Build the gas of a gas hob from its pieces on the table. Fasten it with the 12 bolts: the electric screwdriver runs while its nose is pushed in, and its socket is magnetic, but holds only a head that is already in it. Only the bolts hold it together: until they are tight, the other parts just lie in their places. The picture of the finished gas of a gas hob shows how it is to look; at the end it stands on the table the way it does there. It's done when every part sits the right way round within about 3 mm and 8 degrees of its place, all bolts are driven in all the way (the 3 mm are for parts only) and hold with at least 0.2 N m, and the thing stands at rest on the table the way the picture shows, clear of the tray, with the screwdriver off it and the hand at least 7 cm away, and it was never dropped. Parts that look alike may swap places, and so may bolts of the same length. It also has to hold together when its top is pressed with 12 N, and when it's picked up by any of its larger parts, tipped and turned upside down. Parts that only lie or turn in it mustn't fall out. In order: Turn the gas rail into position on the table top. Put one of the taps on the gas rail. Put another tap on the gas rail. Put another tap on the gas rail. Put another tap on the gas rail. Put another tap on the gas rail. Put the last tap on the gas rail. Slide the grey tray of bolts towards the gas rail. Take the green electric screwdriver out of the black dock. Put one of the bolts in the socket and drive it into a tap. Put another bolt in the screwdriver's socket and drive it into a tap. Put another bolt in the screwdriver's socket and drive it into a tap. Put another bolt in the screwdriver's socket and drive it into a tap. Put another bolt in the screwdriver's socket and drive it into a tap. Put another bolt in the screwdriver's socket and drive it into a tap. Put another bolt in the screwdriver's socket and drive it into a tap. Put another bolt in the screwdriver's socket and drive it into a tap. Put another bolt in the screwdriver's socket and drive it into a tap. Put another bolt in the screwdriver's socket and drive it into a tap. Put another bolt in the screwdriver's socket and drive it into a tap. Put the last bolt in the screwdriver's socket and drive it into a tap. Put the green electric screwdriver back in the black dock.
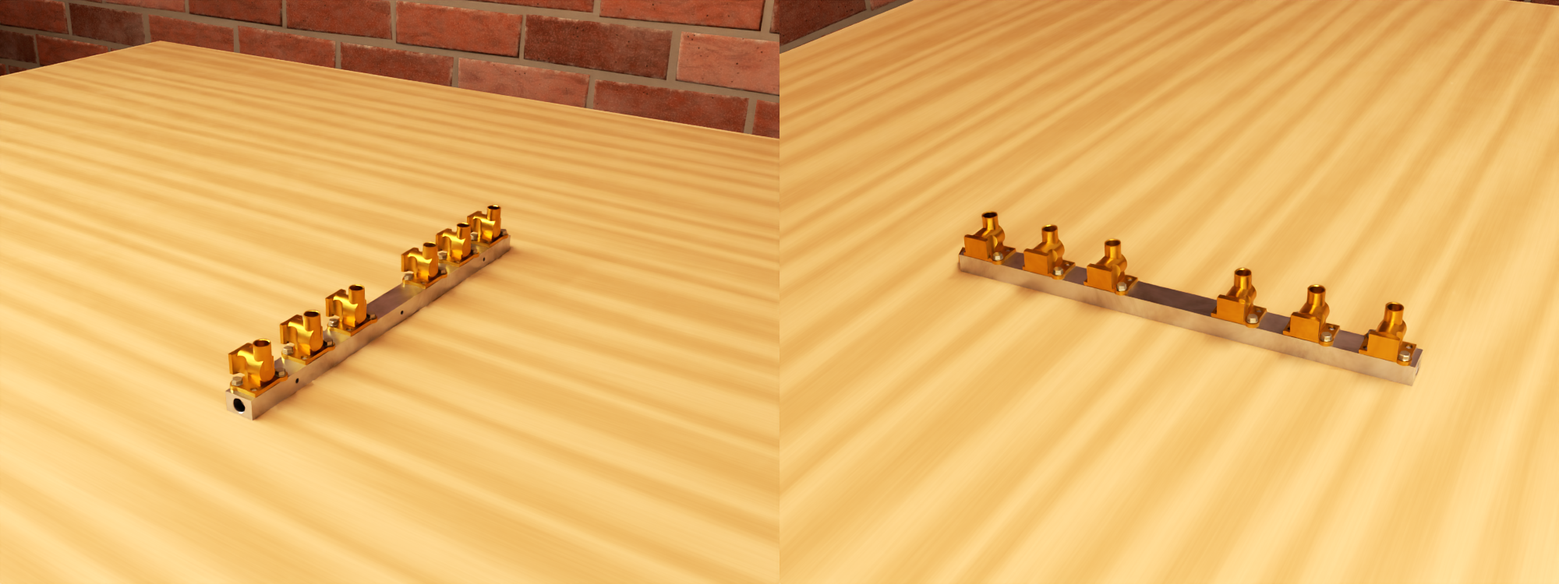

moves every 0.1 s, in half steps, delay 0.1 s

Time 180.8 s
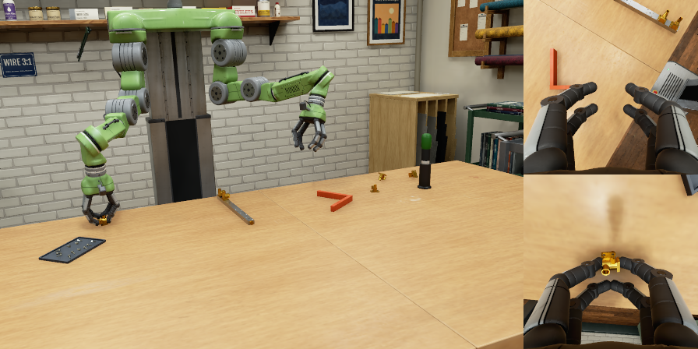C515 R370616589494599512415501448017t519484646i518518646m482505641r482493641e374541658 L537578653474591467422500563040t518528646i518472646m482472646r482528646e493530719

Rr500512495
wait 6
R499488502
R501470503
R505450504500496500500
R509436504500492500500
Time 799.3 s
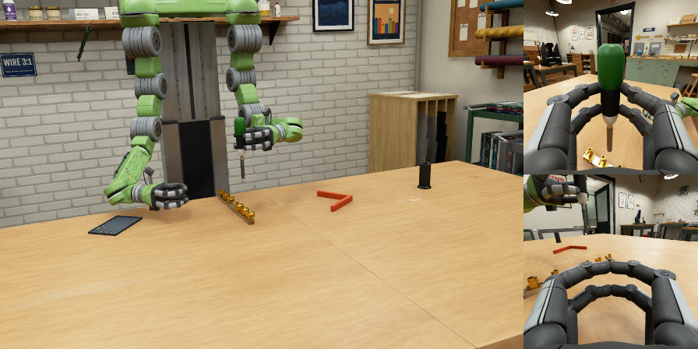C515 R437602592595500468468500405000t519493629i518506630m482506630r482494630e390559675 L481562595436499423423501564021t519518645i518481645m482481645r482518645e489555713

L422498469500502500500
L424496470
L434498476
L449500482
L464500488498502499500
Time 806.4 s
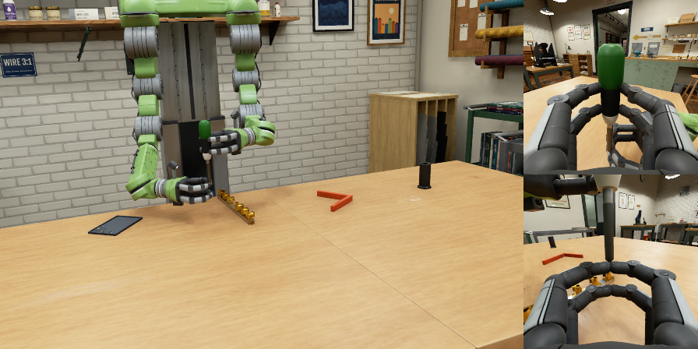C515 R459596584595500468468500405000t519493630i518506630m482505629r482496629e393558671 L458561585435499424424501565021t519518645i518481645m482481645r482519645e486555709

R501490503 Li499544472m499543471r499456472
Li499543472m499543471r499456472
Rt500517487i500473476m500473478r500526478 Li499543472m499543472r499456472
Rt500516488i500474477m500474480r500525480 Li499543472m499543472r499456472
R499498502t500515489i500476479m500476481r500524481 Li499543473m499543472r499456472
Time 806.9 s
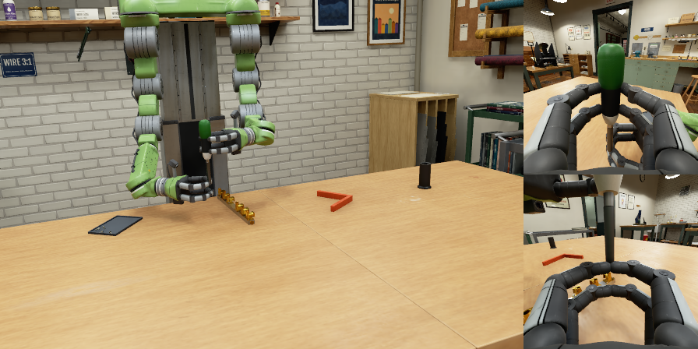C515 R459595584595500468468500405000t519494630i518506630m482505629r482495629e393558672 L458561585435499424424501565021t519519645i518481645m482481645r482519645e486555709

R497500501t500513490i500478481m500478483r500522483 Li499543473m499543472r499456472
R497502501t500511492i500480484m500481486r500519486 Li499543473m499543472r499456472
Rt500509494i500483487m500484489r500516489 Li499543473m499543472r499456472
Rt500506496i500487490m500487492r500513492 Li499543473m499543472r499456472
Rt500504497i500490493m500491495r500509495 Li499543473m499543472r499456472
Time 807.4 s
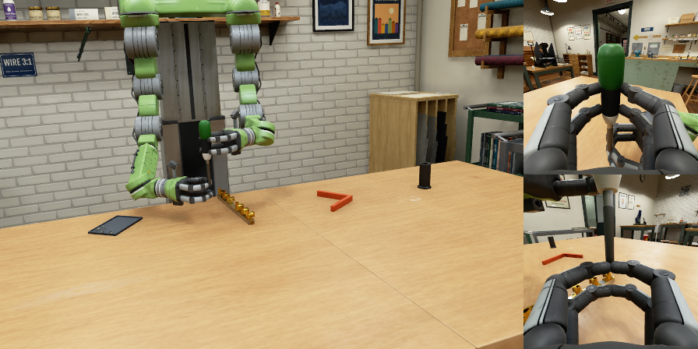C515 R458596584595500468468500405000t518494630i518506630m482505630r482495630e393558672 L458561585435499424424501565021t519519645i518481645m482481645r482519645e486555709

Rt500501499i500494496m500495498r500505498 Li499543473m499543472r499456472
Li499543473m499543473r499456472
Li499543473m499543473r499456472
Rt500503499i500494495m500493496r500507496 Li499543473m499543473r499456472
Ri500493494r500508495 Li499543473m499543473r499456472
Rt500504498i500492494m500492495 Li499543473m499543473r499456472
R499498502t500502499i500494496m500494497r500506497 Li499543473m499543473r499456472
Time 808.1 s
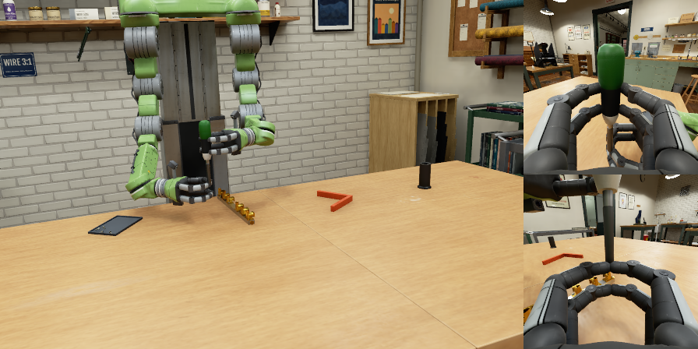C515 R458596584595500469469500405000t518493630i518506630m482506631r482495631e393558672 L458561585435499424424501565021t519519645i518481645m482481645r482519645e486555709

Rt500501500i500498499m500498499r500502499 Li499543473m499543473r499456472
Rt500499500i500501500m500501500r500499500 Li499543473m499543473r499456472
Rt500498500i500502500m500501500r500499500 Li499543473m499543473r499456472
Rt500497500i500503500m500502500r500498500 Li499543473m499543473r499456472
Rt500497500i500503500m500502500r500498500 Li499543473m499543473r499456472
Rt500493500i500508500m500507499r500493499 Li499543473m499543472r499456471
Ri500510500m500508499r500492499 Li499543473m499543472r499456471
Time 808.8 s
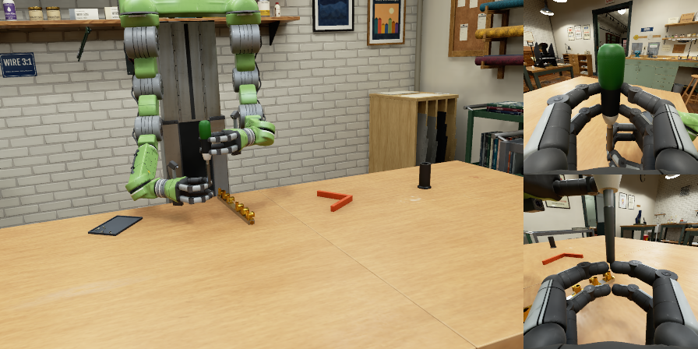C515 R458596584595500469469500405004t518489630i518509630m482510631r482491631e393558671 L458561585435499424424501565021t519519645i518481645m482481645r482519645e486555709

Ri500511500 Li499543473m499543472r499456471
Ri500505500 Li499543473m499543473r499456472
Ri500500501 Li499543473m499543473r499456472
Ri500498500 Li499543473m499543473r499456472
R499502502t500497500i500501500m500503500r500497500 Li499543473m499543472r499456471
R494512504t500493500i500506499m500507500r500493500 Li499543473m499543472r499456471
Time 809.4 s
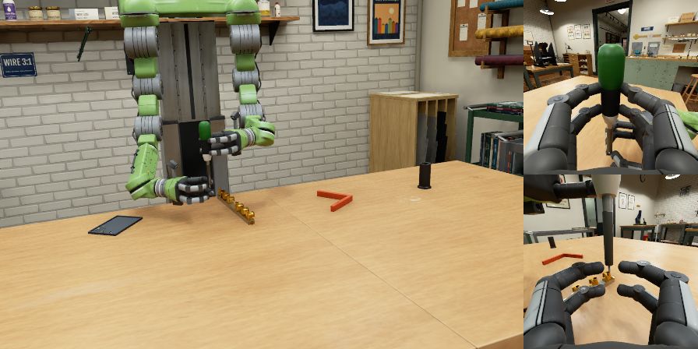C515 R458595584595500468468500405016t518484630i518517631m482516630r482484630e393558671 L458562585435499424424501565021t519519645i518481645m482481645r482519645e486556709

R491522505t500496500i500503500m500503500r500497500 Li499543473m499543472r499456471
R491526507t500493500i500507500m500507500r500493500 Li499543473m499543472r499456471
R491520505t500493500i500507500m500507500r500492500 Li499543473m499543472r499456471
R495510502i500507500 Li499543473m499543472r499456471
Li499543473m499543472r499456471
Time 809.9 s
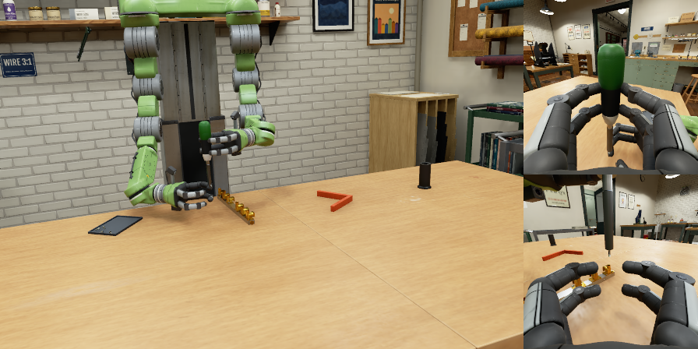C515 R457600585595500468468500405032t518476630i518524630m482524630r482476630e393559670 L458562585435499424424501565021t519519645i518481645m482481645r482519645e486555709

Li499543473m499543472r499456471
Rm500501500 Li499543473m499543472r499456471
Li499543473m499543472r499456471
Li499543473m499543472r499456471
Li499543473m499543472r499456471
Li499543473m499543472r499456471
Li499543473m499543472r499456471
Li499543473m499543472r499456471
Li499543473m499543472r499456471
Li499543473m499543473r499456471
Li499543473m499543473r499456471
Li499543473m499543473r499456471
Lt500469483i499543473m499543473r499456471
Li499543473m499543473r499456471
Li499543473m499543473r499456471
Li499543473m499543473r499456471
Li499543473m499543473r499456471
Li499543473m499543473r499456471
Li499543473m499543473r499456471
Li499543473m499543473r499456471
Li499543473m499543473r499456471
Li499543473m499543473r499456471
Li499543473m499543473r499456471
Li499543473m499543473r499456471
Li499543473m499543473r499456471
Li499543473m499543473r499456471
Li499543473m499543473r499456471
Li499543473m499543473r499456471
Li499543473m499543473r499456471
Li499543473m499543473r499456470
Li499543473m499543473r499456470
Li499543473m499543473r499456470
Li499543473m499543473r499456471
Li499543473m499543473r499456471
Li499543473m499543473r499456470
Li499543473m499543473r499456470
Li499543473m499543473r499456470
Li499543473m499543473r499456470
Li499543473m499543473r499456470
Li499543473m499543473r499456470
Li499543473m499543473r499456470
R497500503 L503498503i499543473m499543473r499456470
R489500506 L512500507502502501500i499543473m499543473r499456470
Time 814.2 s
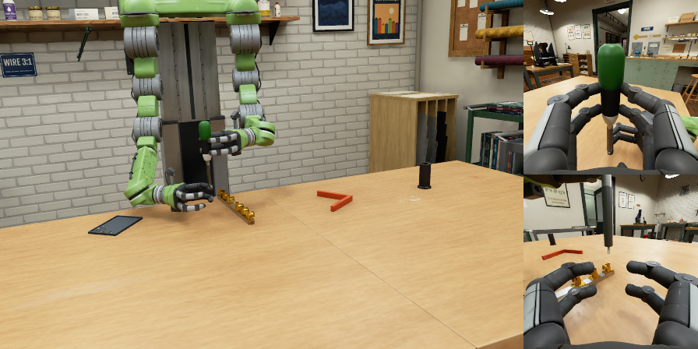C515 R456601585595500468468500405040t518472630i518528630m482528630r482472630e393559669 L458562585435499424424501565021t519518645i518481645m482481645r482519645e486555709

R481500510 L523504511504506501500i499543473m499543473r499456470
R474498511 L537508515503510503500i499543473m499543473r499456470
R472500511497500501500 L551514518505512504500i499543473m499543473r499456470
R474500507490498509500t500503500i500495499m500495499r500505499 L562518522507514503500i499543473m499543473r499456470
R473498502479494520500t500508498i500489496m500489496r500511496 L569522522509514504500i499543473m499543473r499456470
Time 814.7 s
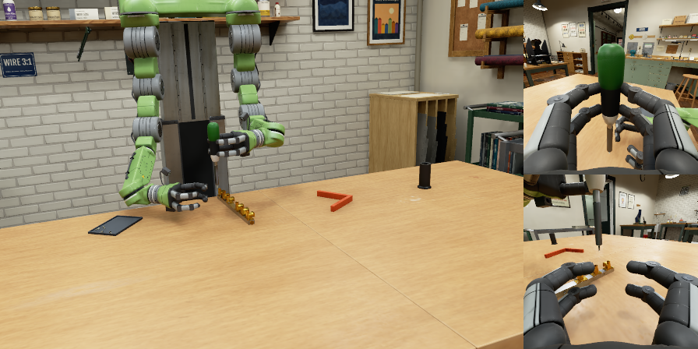C515 R451601586595500468468499405040t518472630i518528630m482528630r482472630e392559671 L465564588430500428429498570021t519518645i518481645m482481645r482519645e488555707

R465496495465488534500t500514494i500479490m500479490r500521490 L569524521509514506500i499543473m499543473r499456470
R454498493454484546500t500514494i500480490m500480490r500520490 L564526518507514505500i499543473m499543473r499456470
R444498489445482554500t500515493i500480489m500479489r500521489 L546532514506510502500i499543474m499543474r499456471
R440498487441478557500t500511497i500487496m500487496r500513496 L529540509504506501500i498543474m499543474r499456471
R439498487439474558500t500510498i500490498m500487496r500513496 L510542506i498543473m499543473r499456470
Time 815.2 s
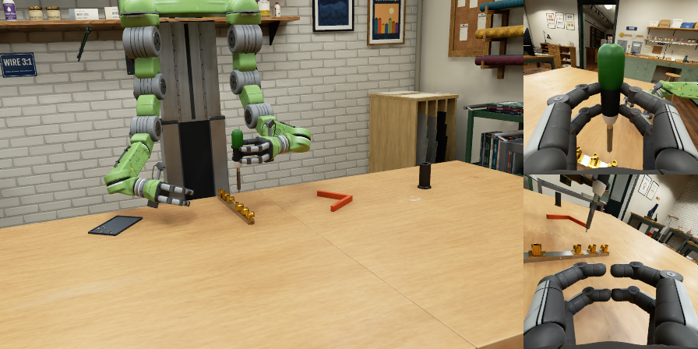C515 R441602585594522475485459410000t518489624i518505620m482507621r482493621e391558672 L481571593422502437437491577021t519518645i518481645m482481645r482519645e495554700

R437502484441470558500t500510498i500489498m500486495r500514495 L503536503i498543473m499543473r499456470
R437502484443464557500t500510497m500486494r500514494 L499526502i498543473m498543473r499456470
R436500483446458556500t500496504i500506506m500504505r500496505 L499518502501500498500i498543473m498543473r499456471
R440500487451456554500i500507505m500506504r500494504 Li498543473m498543473r499456471
R446500490454454551500t500495503 Li498543474m498543473r499456471
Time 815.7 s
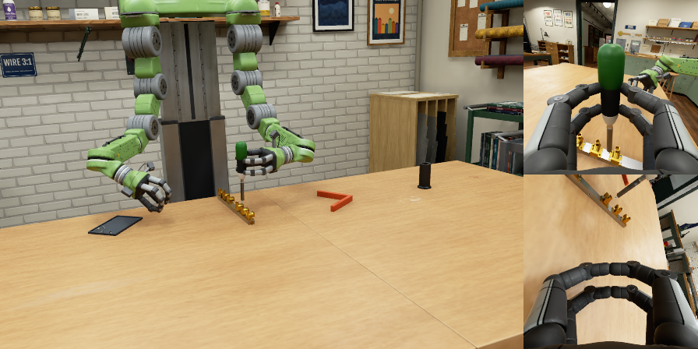C515 R424604581581555480538425446000t518493627i518505626m482506627r482494627e389556668 L483580593421502438438490578021t519518645i518481645m482481645r482519645e497555697

R448502490460452549500m500504502 Li498543473m498543473r499456470
R445502487462448547500r500499501 Li498543473m498543473r499456470
R442504488466442549500 Li498543473m498543473r499456470
R440504487468436548500 Li498543474m498543473r499456471
R440502487473430547500 Li498543474m498543473r499456471
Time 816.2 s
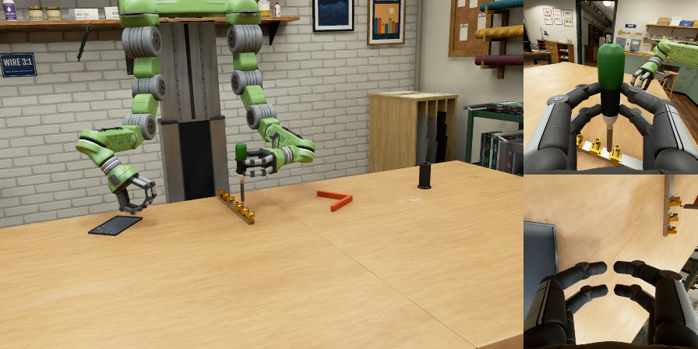C515 R408605578558580487581441501007t518488630i518511630m482512631r482488631e387555662 L483580593422502438438490578021t519518645i518481645m482481645r482519645e497555697

R442500488477428547500 Li498543473m498543473r498456470
R444500489480426546500 Li498543473m498543473r498456470
R446502490485426544500 Li498543473m498543473r498456470
R448502490488428542500 Li498543474m498543473r498456471
R452506492491434539500 Li498543474m498543473r498456471
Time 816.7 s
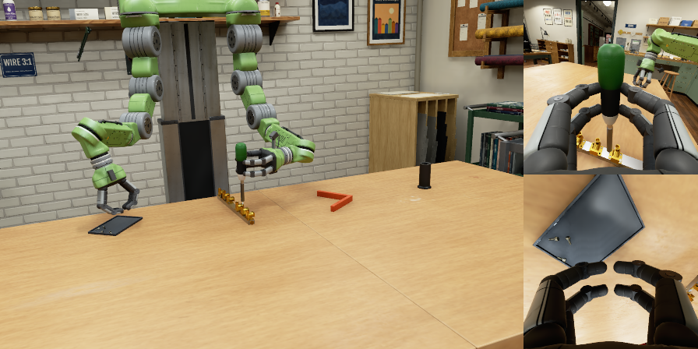C515 R392607574527596496575482564007t518488630i518512630m482512631r482488631e387552653 L483580593422502438438490578021t519518645i518481645m482481645r482519645e497555697

R462520494493450529500 Li498543473m498543473r498456470
R475534497495468519500 Li498543473m498543473r498456470
R489536500496486509500 Li498543473m498543473r498456470
R499530502499496504500 Li498543474m498543473r498456471
R501516503 Li498543474m498543473r498456471
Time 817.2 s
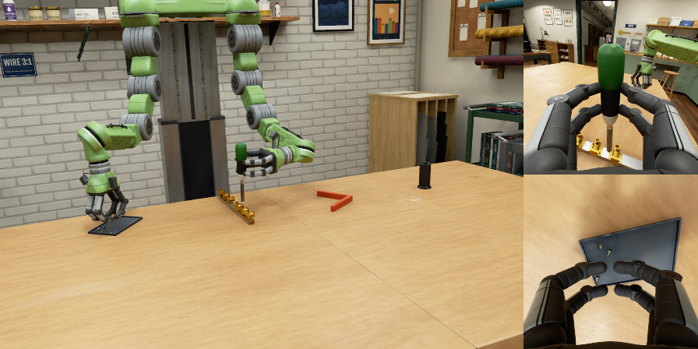C515 R382613572505600497546500589007t518488630i518512630m482512631r482488631e388553651 L483580593422502438438490578021t519518645i518481645m482481645r482519645e497555697

L501498503i498543473m498543473r498456470
R501498503 Li498543473m498543473r498456470
Li498543473m498543473r498456470
Li498543474m498543473r498456471
Li498543474m498543473r498456471
Li498543473m498543473r498456470
Li498543473m498543473r498456470
Li498543473m498543473r498456470
Li498543474m498543473r498456471
Li498543474m498543473r498456471
Li498543473m498543473r498456470
Li498543473m498543473r498456470
Li498543473m498543473r498456470
L496498500i498543474m498543473r498456471
L488500497i498543474m498543473r498456471
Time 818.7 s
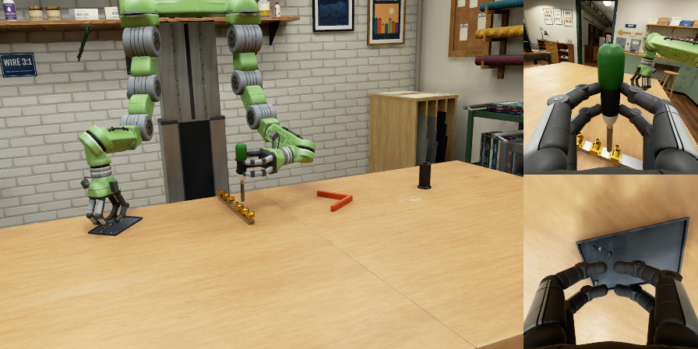C515 R382615572505600497546500589007t518488630i518512630m482512631r482488631e388554651 L483580593422502438438490578021t519518645i518481645m482481645r482519645e497555697

L483504495499500502500i498543473m498543473r498456470
L482510497i498543473m498543473r498456470
L486514499i498543474m498543474r498456471
L494514500i498543474m498543474r498456471
L500510500i498543474m498543474r498456471
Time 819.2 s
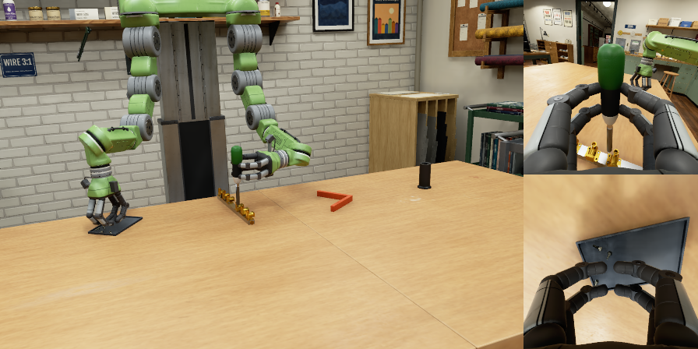C515 R382615572505600497546500589007t518488630i518512630m482512631r482488631e388554651 L479583592421502438438490578021t519518645i518481645m482481645r482519645e496555696

Li498543473m498543473r498456470
L501498503i498543473m498543473r498456470
Li498543474m498543473r498456471
Li498543474m498543473r498456471
Li498543474m498543473r498456471
Li498543473m498543473r498456470
Li498543474m498543474r498456471
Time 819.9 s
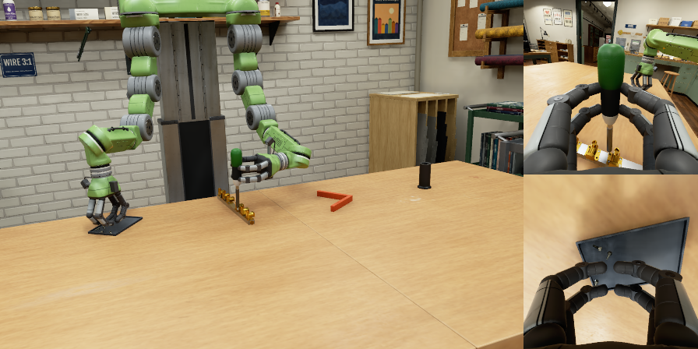C515 R382615572505600497546500589007t518488630i518512630m482512631r482488631e388554651 L479584592421502438438490578021t519518645i518481645m482481645r482518645e497555696

Li498543474m498543474r498456471
Li498543474m498543473r498456471
Li498543474m498543473r498456471
Li498543473m498543473r498456470
Li498543474m498543474r498456471
Li498543474m498543474r498456471
Li498543474m498543474r498456471
Li498543474m498543473r498456471
L500500504i498543474m498543473r498456471
L500504504502500501500i498543474m498543474r498456471
L499504502i498543474m498543474r498456471
L500500500i498543474m498543474r498456471
L501498503i498543473m498543473r498456470
L502498507i498543473m498543473r498456470
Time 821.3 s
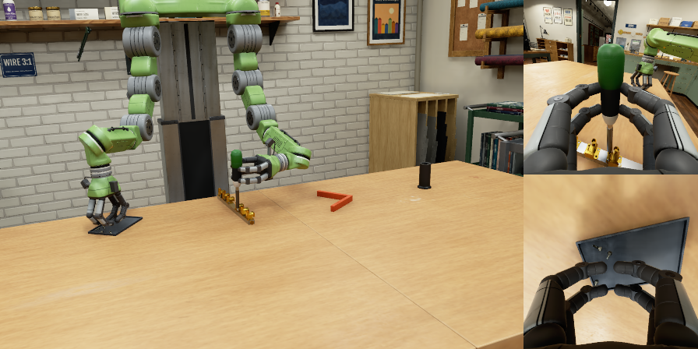C515 R382615572505600497546500589007t518488630i518512630m482512631r482488631e388554651 L479585592421502438438489578021t519518645i518481645m482481645r482519645e497555696

L500498506i498543473m498543473r498456470
L495498502i498543473m498543473r498456470
L497500501i498543474m498543473r498456471
L501500503i498543473m498543473r498456471
Li498543473m498543473r498456471
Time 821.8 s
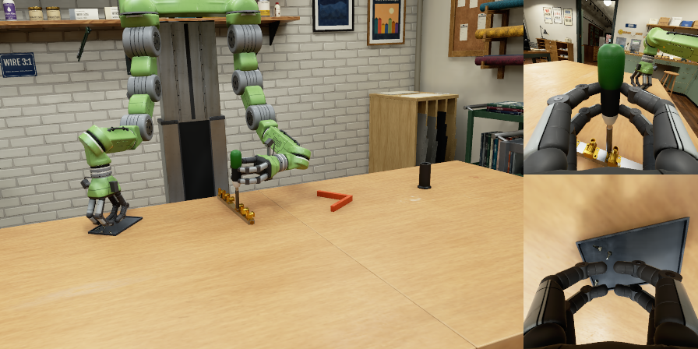C515 R382615572505600497546500589007t518488630i518512630m482512631r482488631e388554651 L478586592422502438438489578021t519518645i518481645m482481645r482518645e497555696

L501498503i498543473m498543473r498456471
Li498543473m498543473r498456471
Li498543473m498543473r498456471
Li498543473m498543473r498456471
Li498543473m498543473r498456471
Li498543473m498543473r498456471
Li498543473m498543473r498456471
Li498543473m498543473r498456471
Li498543473m498543473r498456471
Li498543473m498543473r498456471
Li498543473m498543473r498456471
Li498543473m498543473r498456471
Li498543473m498543473r498456471
Li498543473m498543473r498456471
L500498504496500499500i498543473m498543473r498456471
L496498509493500497500i498543473m498543473r498456471
L495498513489500496500i498543473m498543473r498456471
L494498515489500496500i498543473m498543473r498456471
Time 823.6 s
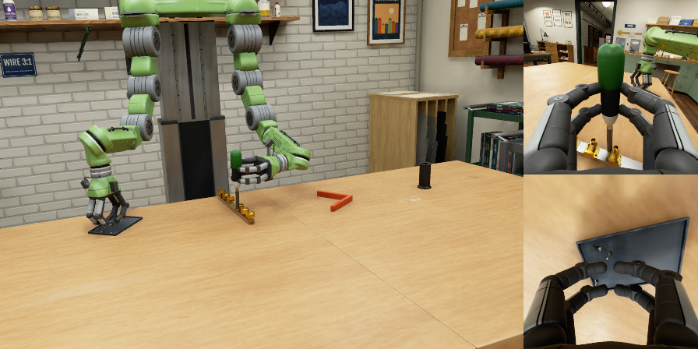C515 R382615572505600497546500589007t518488630i518512630m482512631r482488631e388554651 L478586593422501438438492578021t519518645i518481645m482481645r482518645e496555696

L496500516489500496500i498543473m498543473r498456471
L497500514489500496500i498543473m498543473r498456471
L496498509i498543473m498543473r498456471
L498498506496502499500i498543473m498543473r498456471
Li498543473m498543473r498456471
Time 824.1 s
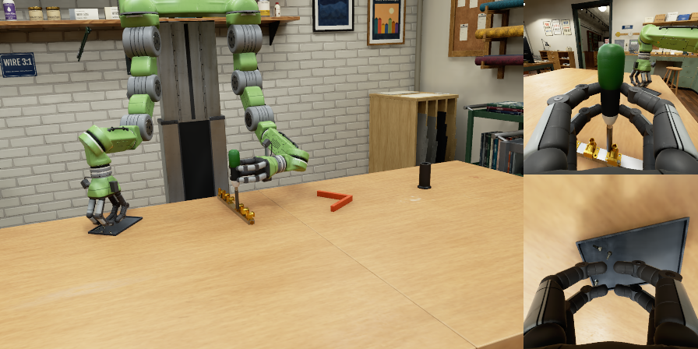C515 R382615572505600497546500589007t518488630i518512630m482512631r482488631e388554651 L477586596421499438438501579021t519518645i518481645m482481645r482518645e495557699

Li498543473m498543473r498456471
Li498543473m498543473r498456471
Li498543473m498543473r498456471
Li498543473m498543473r498456471
Li498543473m498543473r498456471
L499502502499498502500i498543473m498543473r498456471
L499506502i498543473m498543473r498456471
L501506503i498543473m498543473r498456471
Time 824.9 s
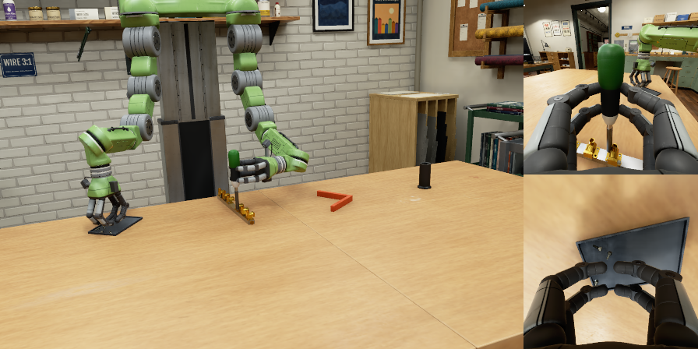C515 R382615572505600497546500589007t518488630i518512630m482512631r482488631e388554651 L477586596422498438438501578021t519518645i518481645m482481645r482518645e495557699

L502508505i498543473m498543473r498456471
L503508503t500469483i498543473m498543473r498456471
L501508503i498543473m498543473r498456471
L499508504i498543473m498543473r498456471
Li498543473m498543473r498456471
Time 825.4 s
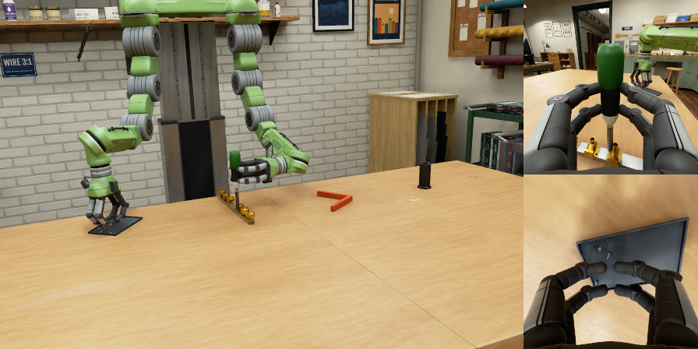C515 R382615572505600497546500589007t518488630i518512630m482512631r482488631e388554651 L478587596422498438438501578021t519518645i518481645m482481645r482519645e496557698

Li498543473m498543473r498456471
L500506504i498543473m498543473r498456471
Li498543473m498543473r498456471
L499506504i498543473m498543473r498456471
Li498543473m498543473r498456471
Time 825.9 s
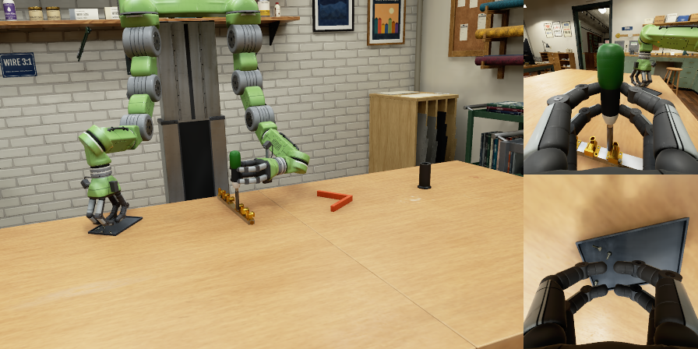C515 R382615572505600497546500589007t518488630i518512630m482512631r482488631e388554651 L478587596422498438438501578021t519518645i518481645m482481645r482519645e496557698

Li498543473m498543473r498456471
Li498543473m498543473r498456471
Li498543473m498543473r498456471
L499506504i498543473m498543473r498456471
Li498543473m498543473r498456471
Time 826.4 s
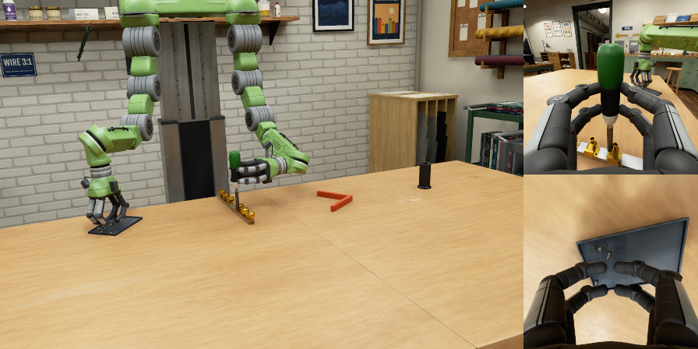C515 R382615572505600497546500589007t518488630i518512630m482512631r482488631e388554651 L477587596422498438438501578021t519518645i518481645m482481645r482519645e496557698

L499508504i498543473m498543473r498456471
Li498543473m498543473r498456471
Li498543473m498543474r498456471
L500506504i498543473m498543474r498456471
Li498543473m498543473r498456471
